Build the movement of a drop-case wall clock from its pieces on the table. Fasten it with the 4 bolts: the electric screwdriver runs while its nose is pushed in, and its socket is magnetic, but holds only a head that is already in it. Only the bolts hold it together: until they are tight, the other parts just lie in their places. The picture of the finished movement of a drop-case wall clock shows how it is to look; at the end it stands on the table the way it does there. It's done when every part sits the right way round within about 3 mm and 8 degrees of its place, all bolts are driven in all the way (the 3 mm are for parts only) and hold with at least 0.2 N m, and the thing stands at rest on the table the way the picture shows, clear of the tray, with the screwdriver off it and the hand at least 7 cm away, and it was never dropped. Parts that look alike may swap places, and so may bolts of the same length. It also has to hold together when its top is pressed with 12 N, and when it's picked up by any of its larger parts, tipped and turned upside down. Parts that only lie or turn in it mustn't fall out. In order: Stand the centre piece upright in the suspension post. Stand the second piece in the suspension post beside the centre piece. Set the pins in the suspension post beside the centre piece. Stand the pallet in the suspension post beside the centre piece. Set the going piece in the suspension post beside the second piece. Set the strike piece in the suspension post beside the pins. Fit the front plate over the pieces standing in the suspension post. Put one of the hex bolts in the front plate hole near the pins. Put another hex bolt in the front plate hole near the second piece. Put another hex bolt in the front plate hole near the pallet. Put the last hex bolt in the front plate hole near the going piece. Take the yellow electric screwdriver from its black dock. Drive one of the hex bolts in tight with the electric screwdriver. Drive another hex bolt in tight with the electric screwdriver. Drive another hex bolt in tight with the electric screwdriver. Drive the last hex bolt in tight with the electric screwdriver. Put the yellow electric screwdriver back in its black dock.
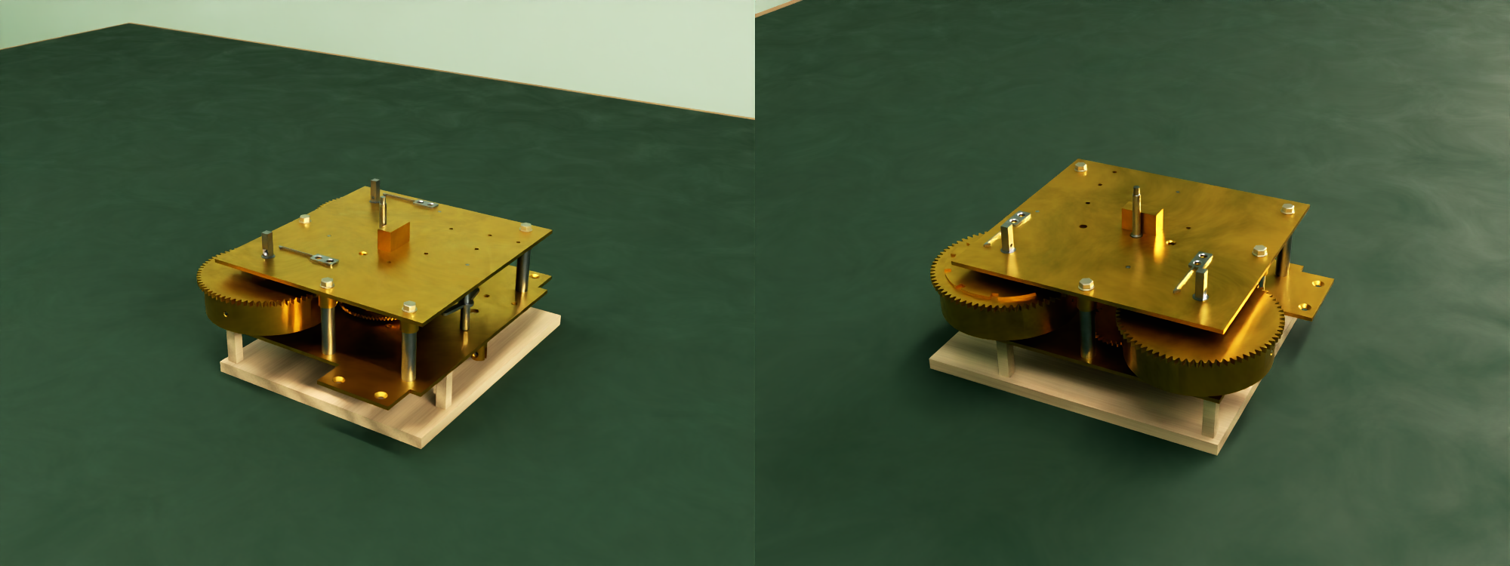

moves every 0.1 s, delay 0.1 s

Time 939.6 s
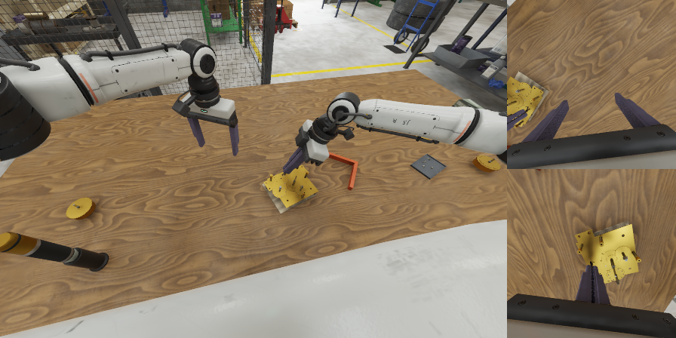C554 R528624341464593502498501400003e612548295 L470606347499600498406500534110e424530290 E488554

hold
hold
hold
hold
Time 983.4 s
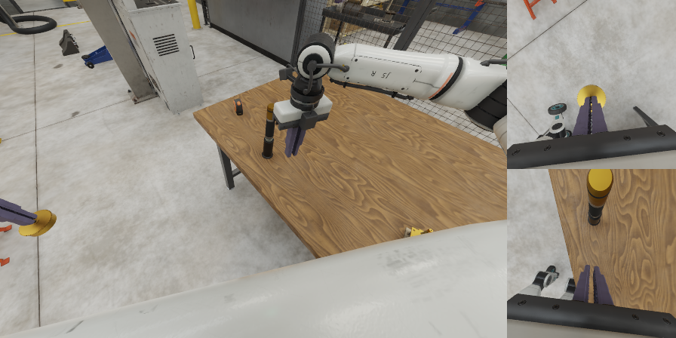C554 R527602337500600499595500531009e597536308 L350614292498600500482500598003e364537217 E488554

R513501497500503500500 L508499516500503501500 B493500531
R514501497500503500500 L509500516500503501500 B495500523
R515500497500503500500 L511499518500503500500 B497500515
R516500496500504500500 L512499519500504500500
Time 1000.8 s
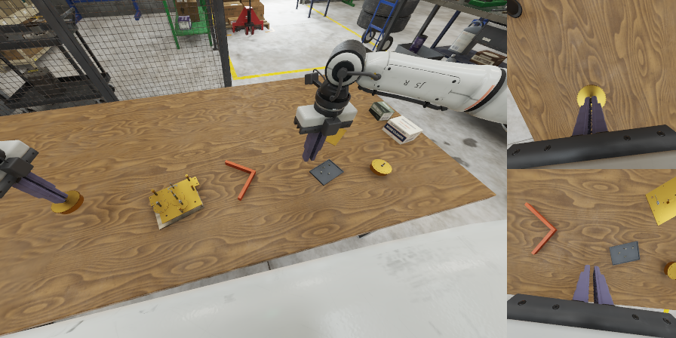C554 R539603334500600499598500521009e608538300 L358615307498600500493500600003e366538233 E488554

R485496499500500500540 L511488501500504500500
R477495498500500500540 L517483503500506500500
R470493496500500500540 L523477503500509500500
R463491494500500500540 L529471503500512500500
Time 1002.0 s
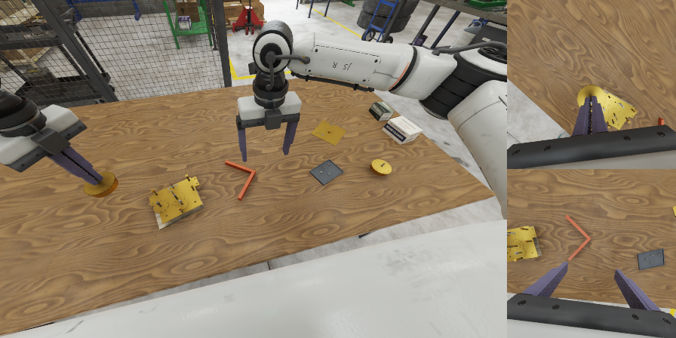C554 R505596331500600499598500521110e580535314 L403595312495600500546502589003e371533247 E488554

L551502504499518500500
L550506505500517500500
L549512504499517500500
L546516504499516500500
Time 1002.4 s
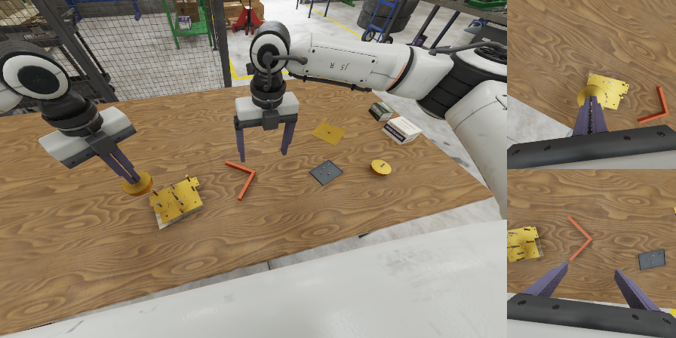C554 R504596331500600499598501521110e580536314 L426597314494600500568504573003e379534261 E488554

R500500500 L542522503499515500500e521507526
L538528503500514500500
L532529503500512500500
L526528502500509499500
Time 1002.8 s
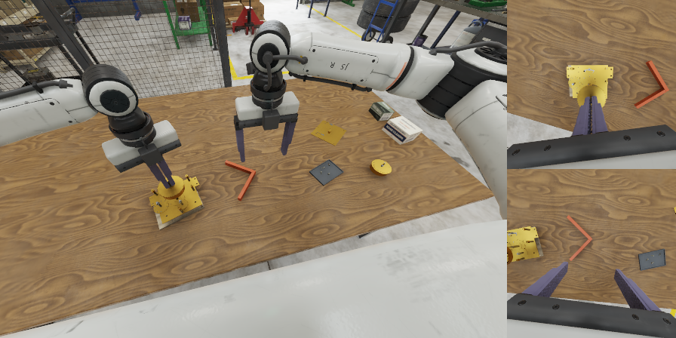C554 R504596331500600499598501521110e580535314 L444608315493600500583505556003e389538271 E488554

L520526502500507499500
L513523501500505500500
L507519501
L503514500
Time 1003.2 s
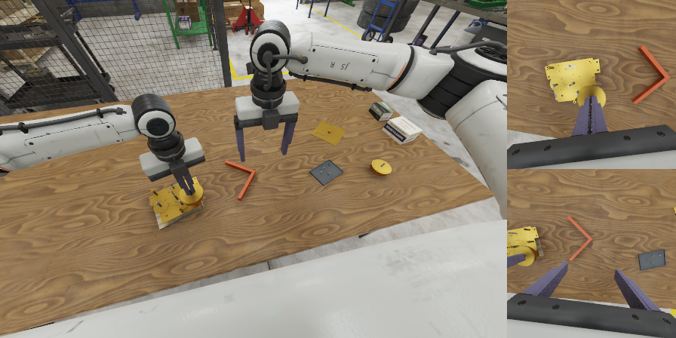C554 R504596331500600499598501521110e580535314 L452619316494600500588505548003e394544275 E488554

L501509500
L500506500
L500503499
hold
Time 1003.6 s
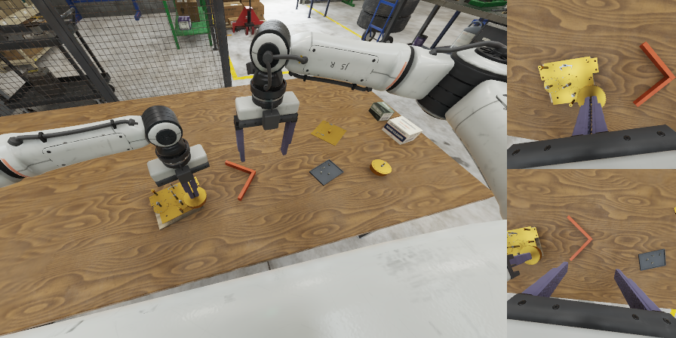C554 R504596331500600499598501521110e580535314 L452623316494600501588505548003e394546275 E488554

hold
hold
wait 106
L498500500
L497501500
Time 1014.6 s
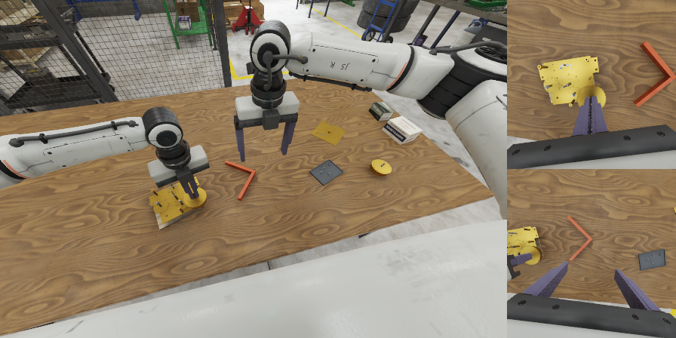C554 R504596331500600499598501521110e580535314 L452623316494600501588505548003e394546275 E488554

L496502500
L495502500
L497502500
L499501500
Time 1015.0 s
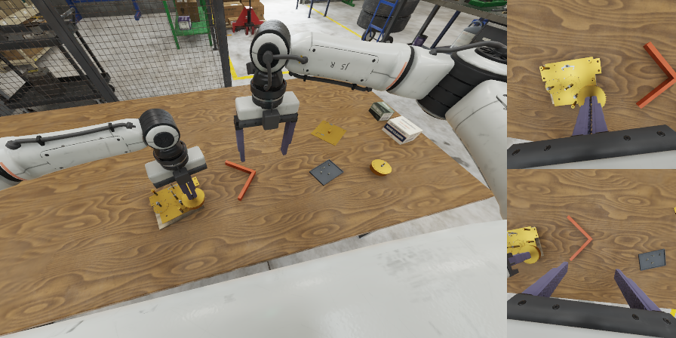C554 R504596331500600499598501521110e580535314 L450625316494600501587505548003e393546274 E488554

L500501500
L500502500
L500502500
hold
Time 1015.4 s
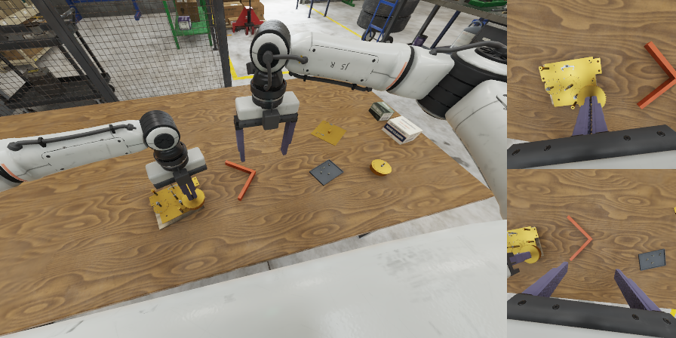C554 R504596331500600499598501521110e580535314 L450625316494600501588505548003e393546274 E488554

L500500500
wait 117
L499500500500500499500
L499501499501500498500
L498501499501500497500
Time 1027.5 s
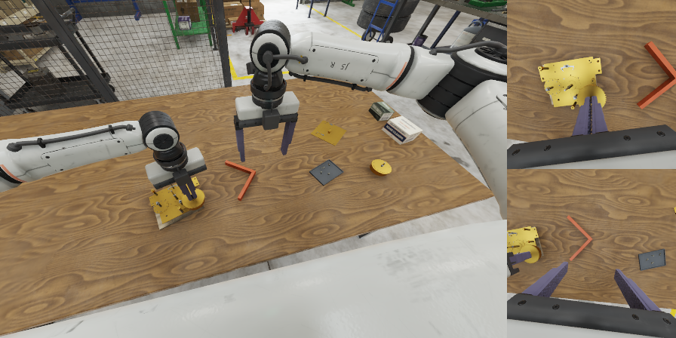C554 R504596331500600499598501521110e580536315 L450625316496600501588503548003e392547273 E488554

L498501499
L498501499500500499515
L498501499500500499506
hold
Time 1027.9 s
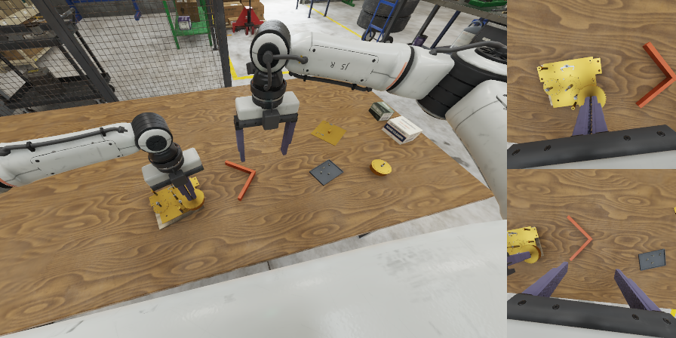C554 R504596331500600499598501521110e580536315 L449626316499600502588500548018e389547271 E488554

hold
hold
hold
L500500500
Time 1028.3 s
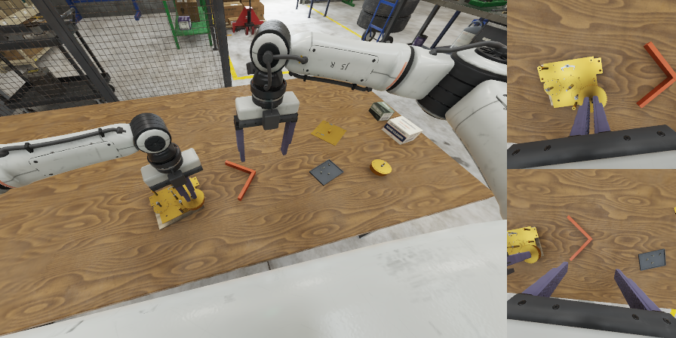C554 R504596331500600499598501521110e580535314 L449626316499600502588500548009e390547271 E488554

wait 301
R501500500
R505501501500499500500 L500497500e501495502
R511502502500497500460 L501494500
R519504503500496500460 L501490500
R528506505500494500460 L500487500
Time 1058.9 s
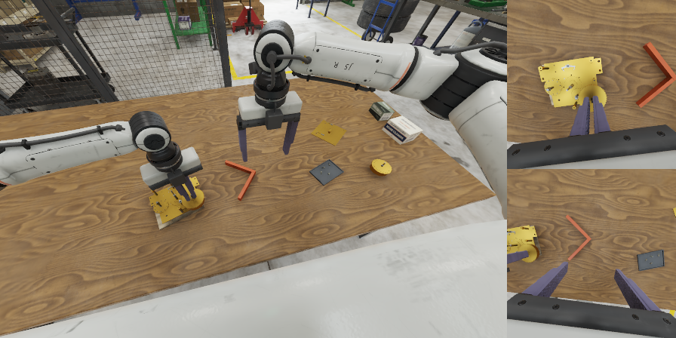C554 R508596331500600499597501524110e584536313 L450624316499600502588500548009e389545271 E488554

R537507506500492500460 L500486500
R543508507500490500460 L500486500
R547510508500489500460 L499488500
R550512509500489499460e536500479 L499492500
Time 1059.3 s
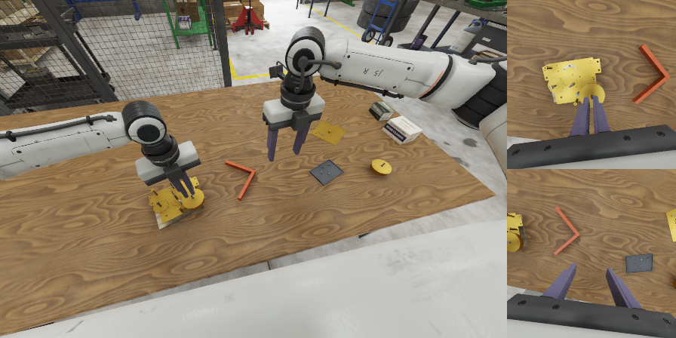C554 R525599334499600499593501537070e599538306 L449618316499600502588500548009e389542271 E488554

R551511509500489499460 L500496500
R551510509500489500467
R551510507500489500500
R550511506500489500500
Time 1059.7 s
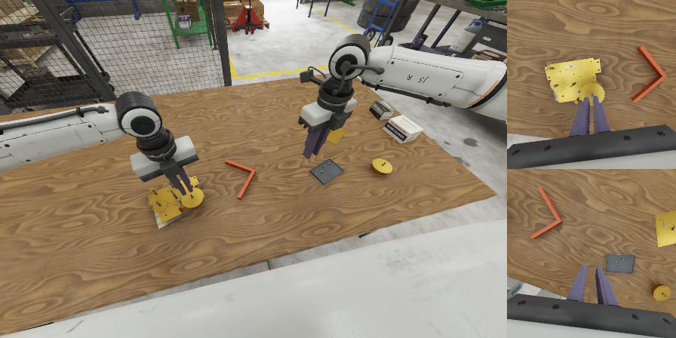C554 R548603337500600499586501552018e613537295 L449615316499600502588500548009e389541271 E488554

R549510507500489500500
R549510508500489499500
R548510509500489499500e515497481
R547510508500489500500
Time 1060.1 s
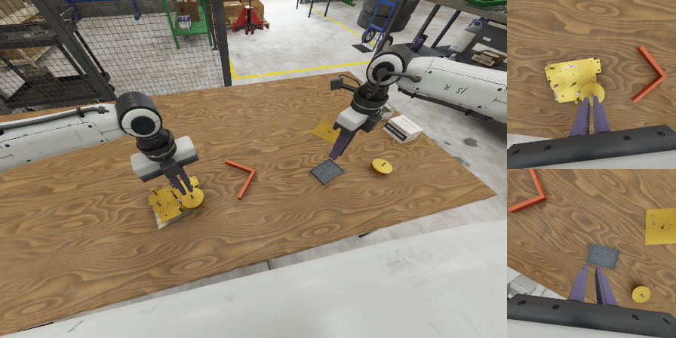C554 R569608340500600499576501565018e622538286 L449615316499600502588500548009e389541271 E488554

R548510507500489500500
R550510507500489499500
R550510510501489500500
R551512511500489500500 L500500500
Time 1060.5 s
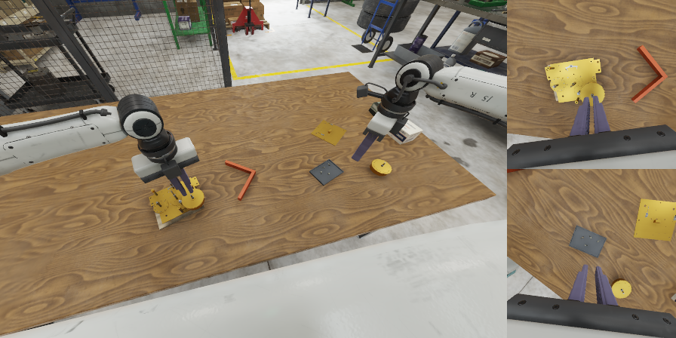C554 R591613343500600499564501577018e627538279 L449616316499600502588500548009e389542271 E488554

R551512510500489499500
R549511509501489499500
R543511508501490500500
R535512507500492500500
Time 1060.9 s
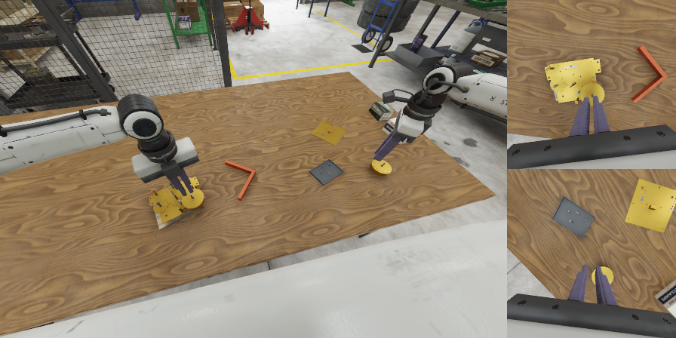C554 R614618347500600499550501586018e627540277 L449616316499600502588500548009e389542271 E488554

R525512505500494499500
R516510503501496499500
R508507501
R503505500500499499500
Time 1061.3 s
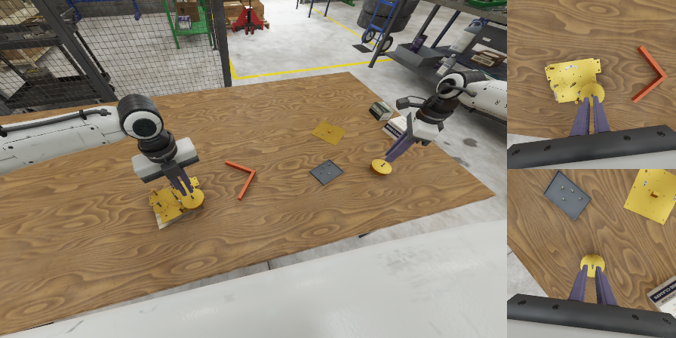C554 R624623349500600499543501590018e627541278 L449616316499600502588500548009e389542271 E488554

hold
hold
R500500500
hold
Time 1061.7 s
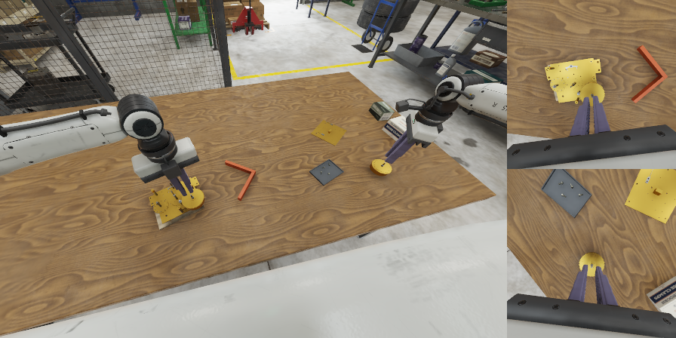C554 R624624349500600499543501590018e626541279 L449616316499600502588500548009e389542271 E488554

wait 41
R500502500
R501506500500499500500
R502510500
R502514500501499500500
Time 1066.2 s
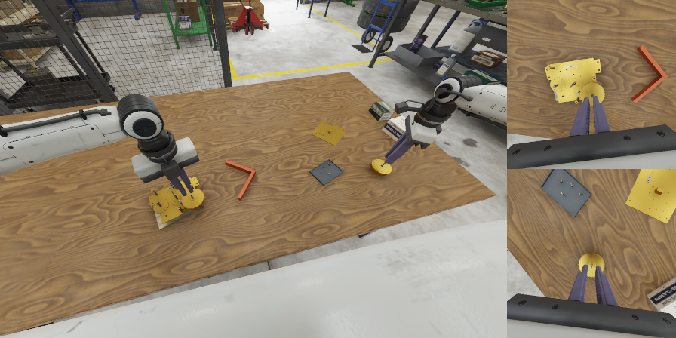C554 R625626349500600499542501591018e626542279 L449616316499600502588500548009e389542271 E488554

R500514500501499500500
R500511499
R499508500500499500500
R499505501
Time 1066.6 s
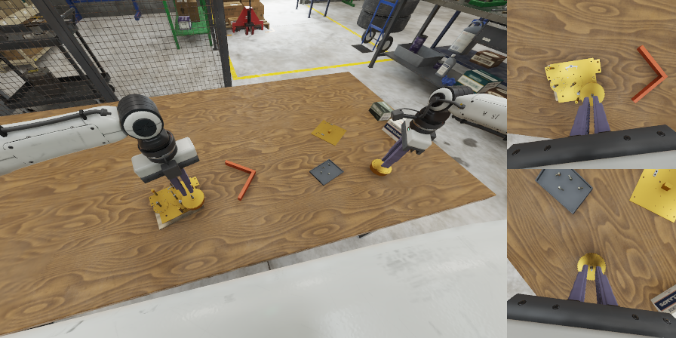C554 R625632349500600499541500591018e626543280 L449616316499600502588500548009e389542271 E488554

hold
hold
R500500500500500500482
hold
hold
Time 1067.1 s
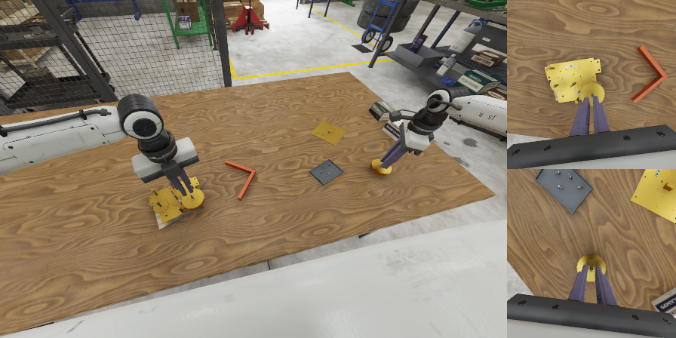C554 R624632349500600499540501592008e625543280 L449616316499600502588500548009e389542271 E488554

hold
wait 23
R500498499
R501495499
R501489500
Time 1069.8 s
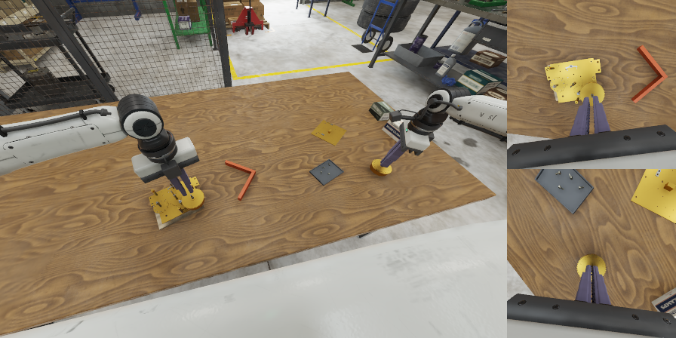C554 R625631349501600499540501592004e626543279 L449616316499600502588500548009e389542271 E488554

R500484500
R500479500
R500477499
R500479499
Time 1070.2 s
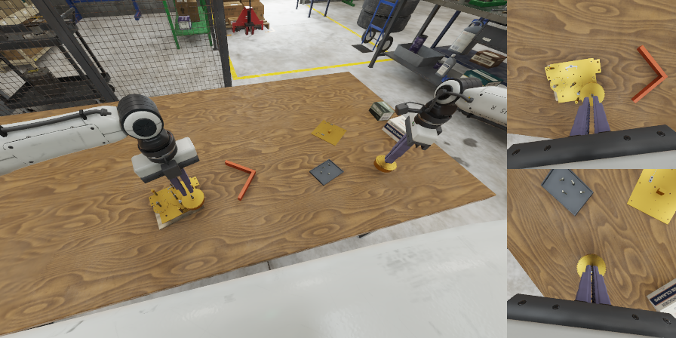C554 R625623348501600499540500592004e627541278 L449616316499600502588500548009e389542271 E488554

R499481500
R500485500
R500488501
R500493501
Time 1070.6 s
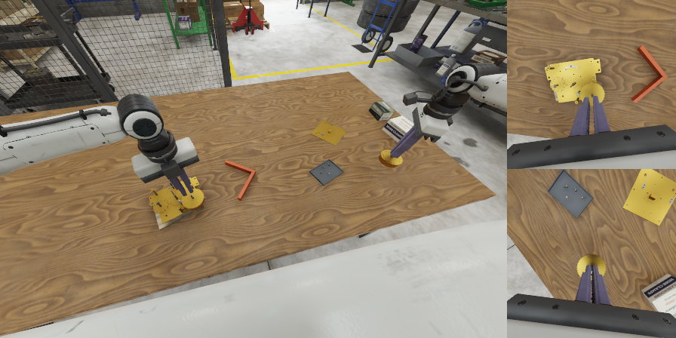C554 R625617348500600499540501592004e627539277 L449616316499600502588500548009e389542271 E488554

hold
hold
hold
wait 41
R499499501 L499500499 B500500505
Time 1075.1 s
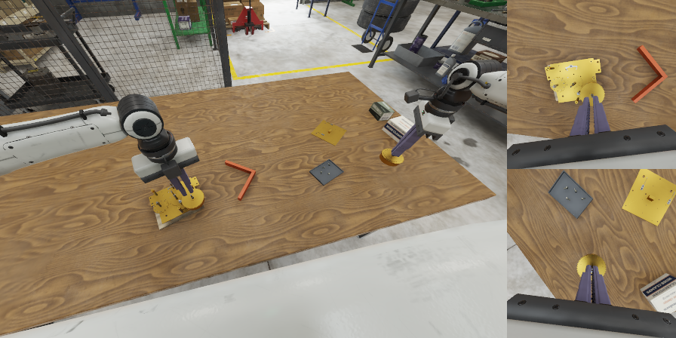C554 R625616349500600499540501592004e627539277 L449616316499600502588500548009e389542271 E488554

R493499506500499500500e497497506 L495500497500499500500 B500500517
R482499515500496500500 L487500493500496500500 B500500533
R472498522500494500500 L480500490500494500500 B500500548
R469499524500494500500 L479500488500494500500 B500500559
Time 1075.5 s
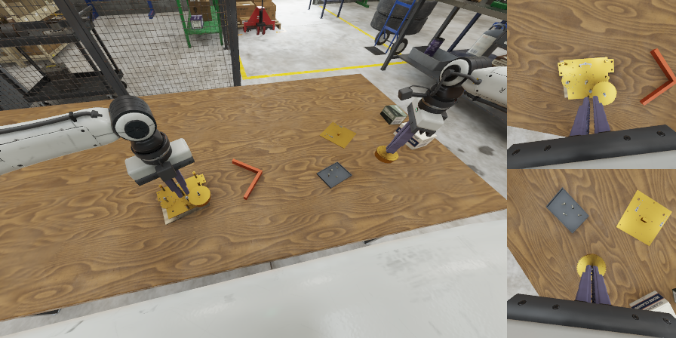C554 R618616354500600499536501593004e624539283 L444616313498600502585501552009e385541267 E488554

R472499521501495499500 L482500488500495500500 B500500566
R478499515501496499500 L487500490500496500500 B500500569
R486499510500497500500 L492500493 B500500569
R495499505 L496500497499499500500 B500500566
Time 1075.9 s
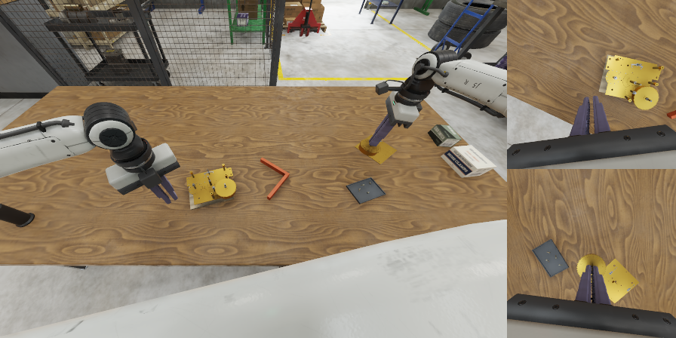C554 R609616362500600499530501596004e618540291 L438616309498600502582500557009e380541261 E488554

R502499499501501500500 L501500501 B500500559
R511499492501502500500 L507500504500502500500 B500500548
R520499485500503500500 L512500507500504501500 B500500534
R526500480500505501500 L517500511500505501500e514497517 B500500519
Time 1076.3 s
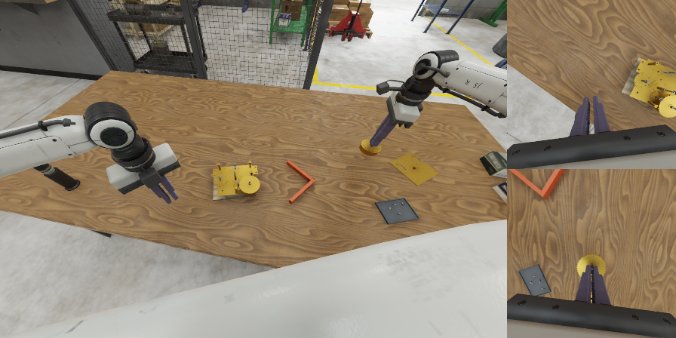C554 R613616359501600499532500595004e621540287 L441616310498600502583501555009e382542264 E488554

R530500477500506501500 L520500513500506500500
R528499477500506500500 L519499511500506500500
R520499482500504500500 L514500508500504500500
R510499491500502500500 L507500505
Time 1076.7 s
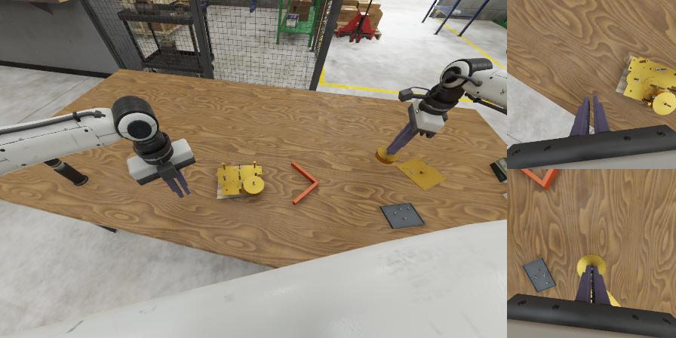C554 R624616350500600500539500592004e627539278 L448616315498600501587501549009e388542271 E488554

R503499497 L502500502
R501499499 L501500500501501500500
hold
L500500500500500500500
